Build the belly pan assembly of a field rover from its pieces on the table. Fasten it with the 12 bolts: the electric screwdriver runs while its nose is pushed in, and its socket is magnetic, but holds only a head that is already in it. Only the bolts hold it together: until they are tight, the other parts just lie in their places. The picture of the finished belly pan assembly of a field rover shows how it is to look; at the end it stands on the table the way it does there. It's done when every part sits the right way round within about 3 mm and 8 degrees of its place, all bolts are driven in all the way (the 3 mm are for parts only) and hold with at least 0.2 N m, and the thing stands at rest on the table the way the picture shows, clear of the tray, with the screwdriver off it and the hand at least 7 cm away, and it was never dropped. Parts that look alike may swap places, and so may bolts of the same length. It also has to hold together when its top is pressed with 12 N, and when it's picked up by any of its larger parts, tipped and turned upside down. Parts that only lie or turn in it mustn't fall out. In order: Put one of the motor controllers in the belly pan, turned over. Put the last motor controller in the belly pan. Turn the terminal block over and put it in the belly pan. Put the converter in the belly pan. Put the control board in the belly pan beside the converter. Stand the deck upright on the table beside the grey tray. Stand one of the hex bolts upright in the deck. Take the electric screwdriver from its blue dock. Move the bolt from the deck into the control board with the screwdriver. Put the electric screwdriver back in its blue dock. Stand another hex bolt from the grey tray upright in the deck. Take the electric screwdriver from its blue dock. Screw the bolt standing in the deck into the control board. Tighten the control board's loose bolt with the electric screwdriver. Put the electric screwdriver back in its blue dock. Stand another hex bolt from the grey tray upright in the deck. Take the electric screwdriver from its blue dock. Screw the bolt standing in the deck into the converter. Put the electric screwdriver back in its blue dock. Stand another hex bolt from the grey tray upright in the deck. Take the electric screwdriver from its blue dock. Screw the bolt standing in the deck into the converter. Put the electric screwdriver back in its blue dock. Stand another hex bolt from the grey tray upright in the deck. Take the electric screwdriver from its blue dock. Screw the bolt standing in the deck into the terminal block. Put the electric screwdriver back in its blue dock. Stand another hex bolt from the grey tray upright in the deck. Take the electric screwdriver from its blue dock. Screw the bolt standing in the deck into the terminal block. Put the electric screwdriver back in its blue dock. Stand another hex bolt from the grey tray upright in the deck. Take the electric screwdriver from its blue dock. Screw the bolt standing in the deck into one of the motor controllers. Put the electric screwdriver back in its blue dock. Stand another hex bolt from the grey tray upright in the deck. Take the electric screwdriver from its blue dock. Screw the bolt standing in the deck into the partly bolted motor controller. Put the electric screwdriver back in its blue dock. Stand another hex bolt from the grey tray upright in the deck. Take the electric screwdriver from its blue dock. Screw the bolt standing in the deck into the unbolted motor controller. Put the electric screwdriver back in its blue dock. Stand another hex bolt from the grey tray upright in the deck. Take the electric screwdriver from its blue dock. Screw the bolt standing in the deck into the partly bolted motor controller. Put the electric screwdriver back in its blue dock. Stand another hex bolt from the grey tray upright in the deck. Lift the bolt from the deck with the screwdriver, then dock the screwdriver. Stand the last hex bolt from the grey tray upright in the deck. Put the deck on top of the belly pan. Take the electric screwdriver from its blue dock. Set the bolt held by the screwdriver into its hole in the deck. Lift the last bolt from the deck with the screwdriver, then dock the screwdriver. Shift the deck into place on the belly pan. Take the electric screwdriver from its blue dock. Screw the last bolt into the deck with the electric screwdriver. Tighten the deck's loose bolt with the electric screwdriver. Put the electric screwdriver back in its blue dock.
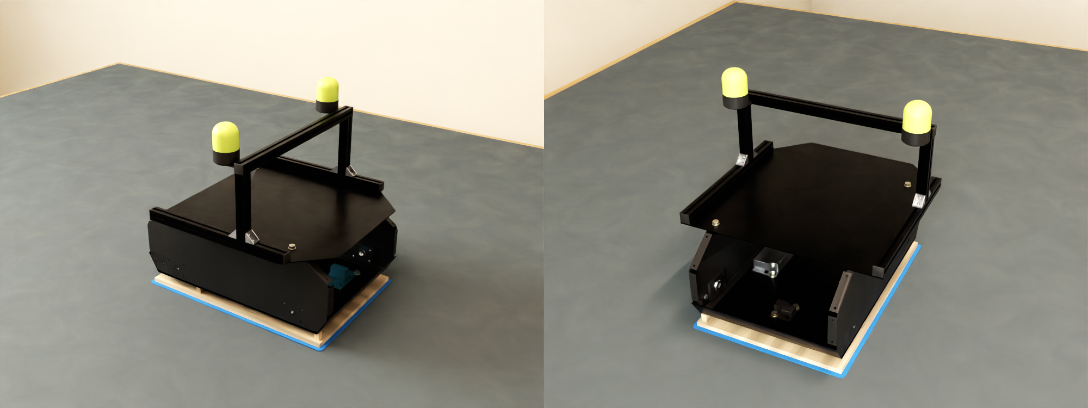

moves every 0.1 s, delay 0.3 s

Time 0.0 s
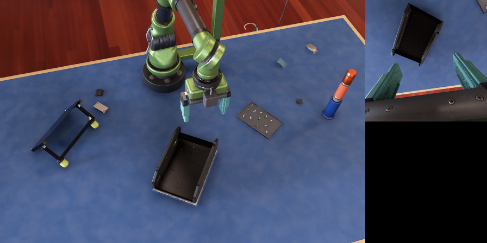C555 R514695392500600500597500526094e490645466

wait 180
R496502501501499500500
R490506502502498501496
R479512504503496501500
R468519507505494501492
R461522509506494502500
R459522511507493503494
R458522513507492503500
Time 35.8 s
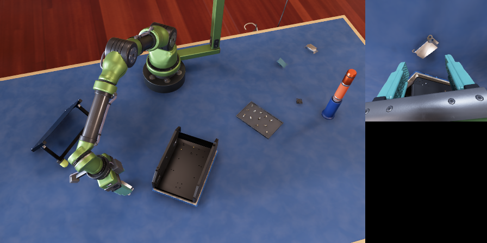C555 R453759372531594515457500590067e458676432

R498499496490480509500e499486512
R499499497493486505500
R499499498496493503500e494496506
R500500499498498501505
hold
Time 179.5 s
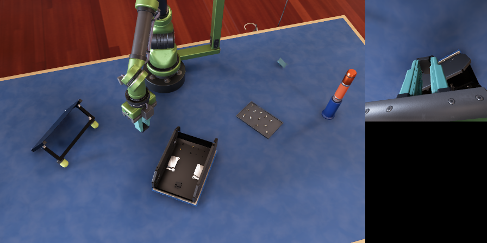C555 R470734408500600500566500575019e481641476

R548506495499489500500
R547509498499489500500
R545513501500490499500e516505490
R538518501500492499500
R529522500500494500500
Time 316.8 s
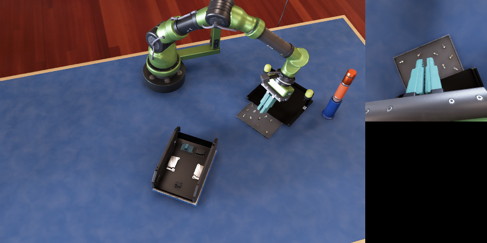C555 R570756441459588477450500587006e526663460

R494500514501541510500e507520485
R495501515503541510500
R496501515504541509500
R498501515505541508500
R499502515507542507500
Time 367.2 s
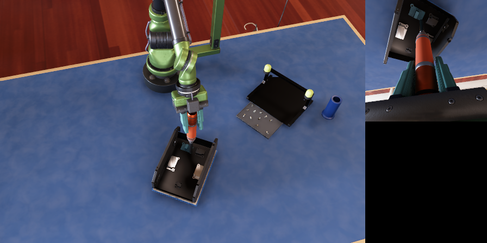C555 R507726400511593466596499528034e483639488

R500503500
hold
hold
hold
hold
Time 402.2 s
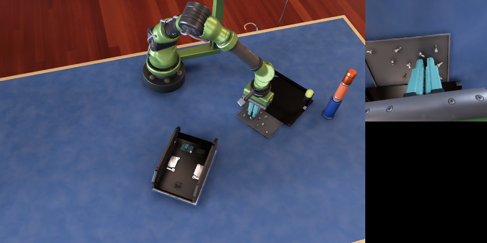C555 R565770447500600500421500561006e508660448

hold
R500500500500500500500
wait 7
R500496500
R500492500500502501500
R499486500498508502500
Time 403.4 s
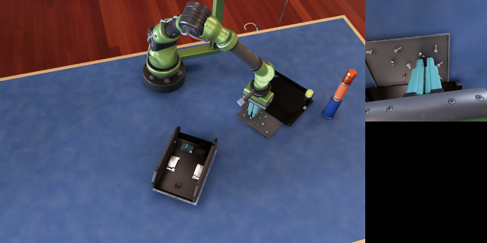C555 R565770447500600500421500562006e508660448

R498482501495516504500e501491513
R498483502494526508500
R498486503493534511500
R496488505493539513500
R496490506495540514500
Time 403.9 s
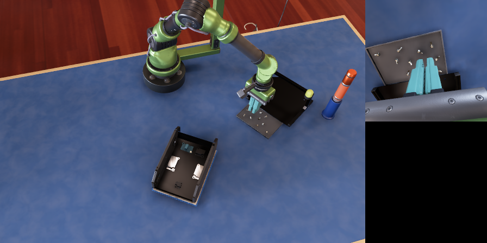C555 R565764447496600496430500571006e507657452

R496493507497540514500
R496494508499540515500
R497495509502540515500
R499497510504540514500
R500498511507540513500
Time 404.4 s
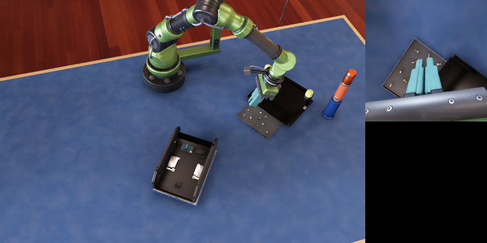C555 R563757450467594501502500600006e517658457

R501499512509540513500
R502500511510540511500
R503500511511540509500e489510479
R505501510513540507500
R506503510514540505500
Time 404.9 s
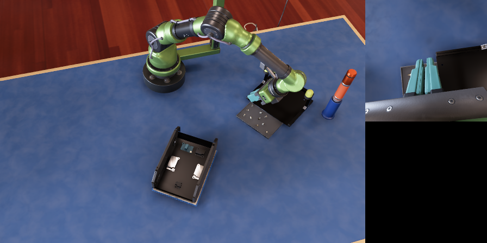C555 R563756456459581542572500570006e524667452

R507505509515541503500
R508506508515541500500
R509507506514539498500
R509509503513537496500
R507508502510530496500
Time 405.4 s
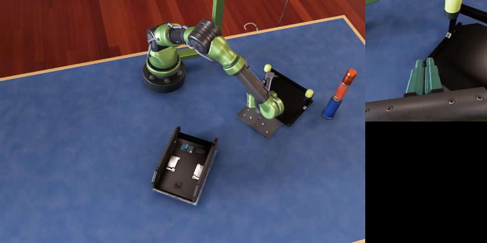C555 R566757462501561579600500499006e515670441

R505505501506520497500
R503503500503511498500
hold
hold
R500500501500500500500
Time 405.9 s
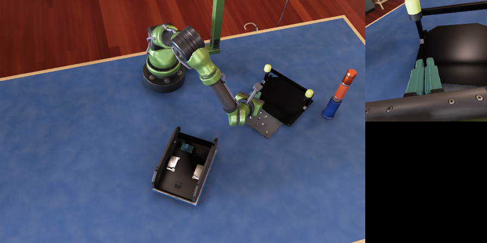C555 R570761463547544576585500447006e503671435

hold
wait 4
R499501500
R498503500
R498505500
R499505500
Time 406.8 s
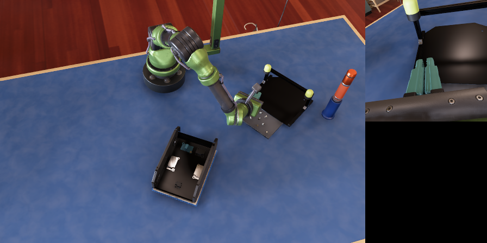C555 R570761463549544576584500446006e502671435

R500504500
R500504500
R500503500
R500502500
R500502500
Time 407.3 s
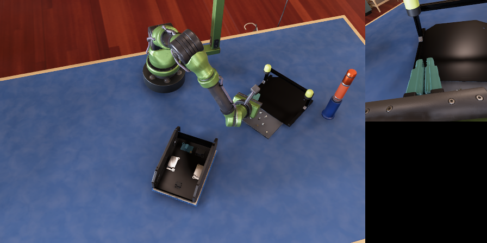C555 R569763464549544576584500446006e502672434

hold
R500501500
R500501500
R500501500
R500501500
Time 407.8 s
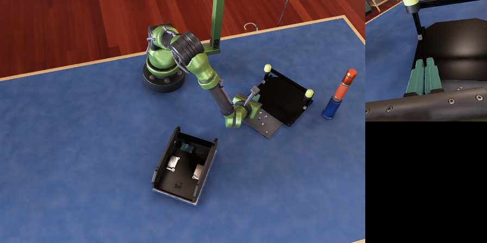C555 R569765464549544576584500446006e503673433

hold
hold
hold
R500500500500500500505
hold
hold
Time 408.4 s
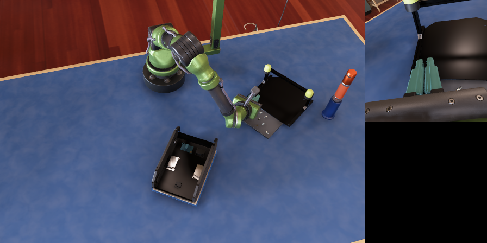C555 R569765464549544576584500446006e503674433

hold
hold
R500498500
R500495500
R500492500
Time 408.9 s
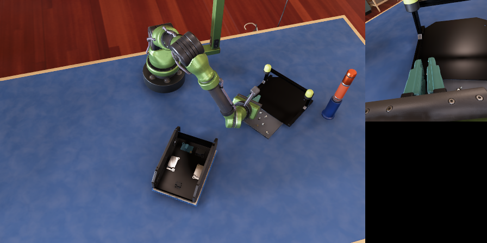C555 R569765463549544576584500446011e503674433

R500489500500500500509
R500489500
R500490501500500500523
R500493501
R500496500
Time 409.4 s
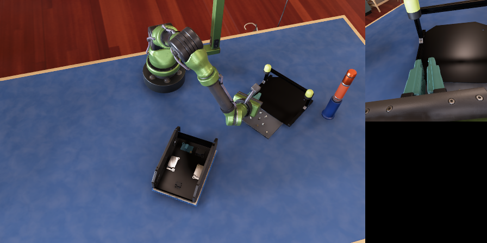C555 R569762463549544575584500446011e502671434

hold
hold
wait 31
R500497500500499500500
R501490500499498500500
R501480501497495502504
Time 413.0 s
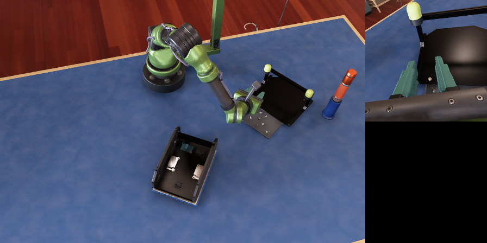C555 R569759464549544575584500446034e501669436

R499470502494492504500
R499463503491488504500
R501459503490485505500
R504458502488483505500
R506458500486481504500
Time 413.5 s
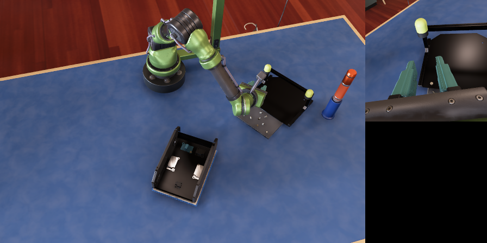C555 R569750464542549576588500452036e501662442

R508460499484479504500
R511462498483478503500
R514465496482477501503
R517468493481475499500
R521471492481475498505
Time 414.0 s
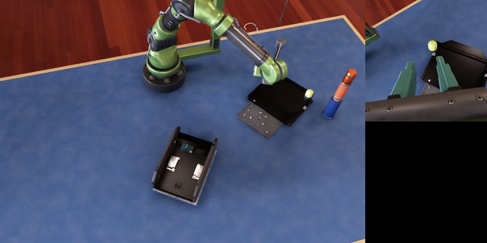C555 R572725464508573568599500488038e504652457

R524475492481475496500
R527479491481475494500
R530481489482476492500
R534484489483476490504
R538488489484475489500
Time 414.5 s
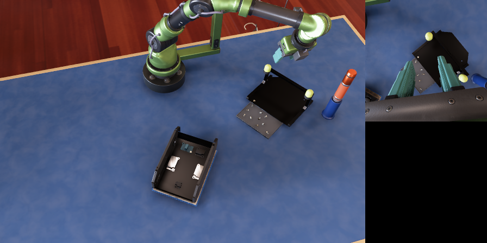C555 R583709460487593535594500535043e515655462

R541492488485475487500
R544496487486476486500
R546500487488477485503
R548505488490478485500
R547509489491480485500
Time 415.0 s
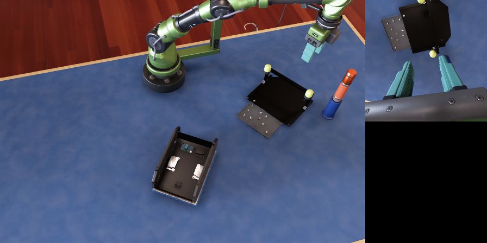C555 R601702455496600504571500570047e529662468

R545512490493482486500
R537511492496486489500
R526508495498490492500
R515505496498495495505
R507502498499498497500
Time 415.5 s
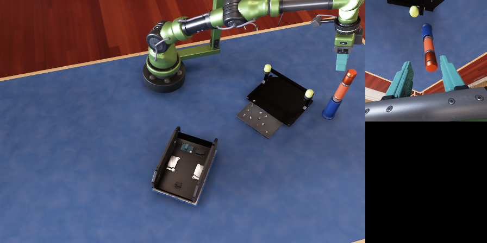C555 R628705449526596490535500594050e539671469

hold
R500500500500500500497
hold
hold
hold
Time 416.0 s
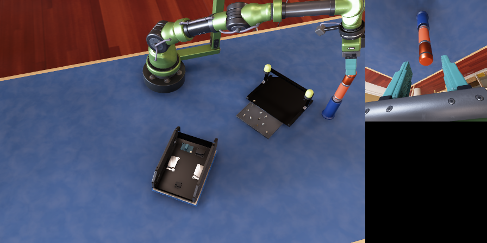C555 R634707448532594490529500596055e542676469

hold
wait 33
R502506499
R505516498
R508528497
R511536496
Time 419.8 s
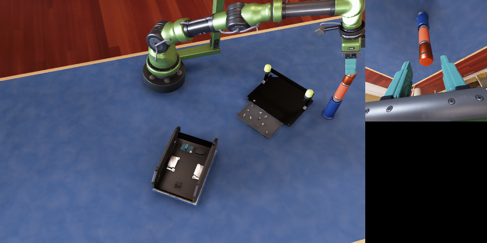C555 R634707448532594490529500596052e542676469

R510536496
R507530498
R503521499
R501515500
R501508500
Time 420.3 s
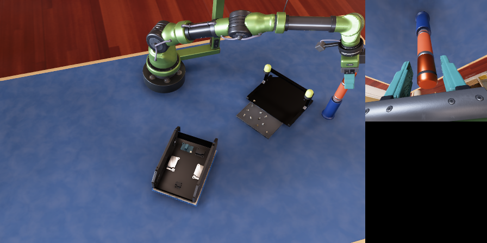C555 R638724446532594490529500596052e544681466

R500504500
R500501500
hold
R500500500500500500460
R500500500500500500460
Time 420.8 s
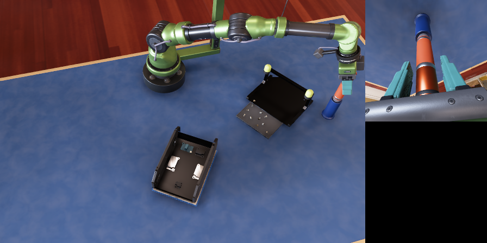C555 R639730446532594490529500596052e544682465

R500499500500500499460
R500499500500500500460
R500500500500500500490
R500500500500500500490
R500500500500500500490
hold
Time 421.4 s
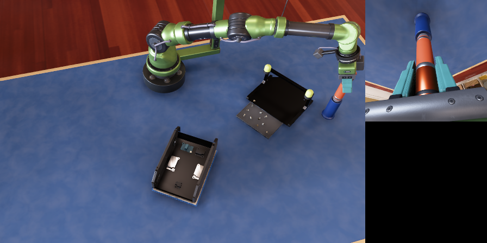C555 R639730446532594490529500596034e544681464

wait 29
R500499500
R500497500
R500493500
R500487500
R499482500500500499500
R498478500499500498500
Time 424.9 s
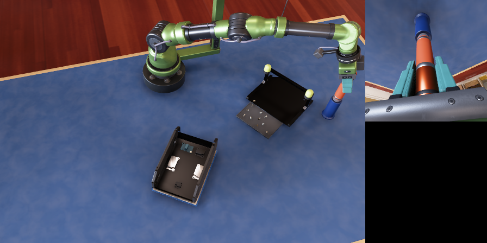C555 R639729446532594490529500596034e544681464

R496476501499500497500e490486496
R494473502499500495500
R493471501498500495500
R493470503499500496500
R493470505500500497500
